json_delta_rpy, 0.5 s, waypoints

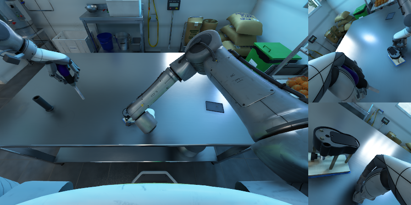R 475 50 3, 3 5 -100, 99 -11 2, 0, tips 19 44 122, 20 57 123, 7 48 68, -11 46 60. L 526 384 296, -6 9 -99, -71 70 11, 21, tips 16 -33 132, 26 -71 134, 7 -70 134, -11 -46 60. Base. Head 0 52. Camera 130 4 641, 61 0 -79, 0 -100 0

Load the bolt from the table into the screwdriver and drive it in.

{"right": {"position": {"x": -0.4, "y": -1.8, "z": 28.4}, "rotation": {"roll": 1.7, "pitch": 1.6, "yaw": -4.6}, "thumb": {"thumb_x": 0.0, "thumb_y": 5.9, "thumb_z": -2.1}, "index": {"index_x": 0.5, "index_y": -5.0, "index_z": -2.4}, "middle": {"middle_x": -0.1, "middle_y": -0.1, "middle_z": -0.1}, "ring": {"ring_x": 0.0, "ring_y": -0.7, "ring_z": 0.1}}, "left": {"position": {"x": 0.0, "y": -0.2, "z": 1.0}, "grip": 0.06, "thumb": {"thumb_x": -8.0, "thumb_y": -29.0, "thumb_z": -12.0}, "index": {"index_x": -2.5, "index_y": 16.6, "index_z": -6.7}, "middle": {"middle_x": -0.5, "middle_y": 11.9, "middle_z": -5.1}, "ring": {"ring_x": 0.0, "ring_y": 0.3, "ring_z": -0.3}}, "base": {"forward": -0.1, "left": -0.2, "turn_left": 0.0}}
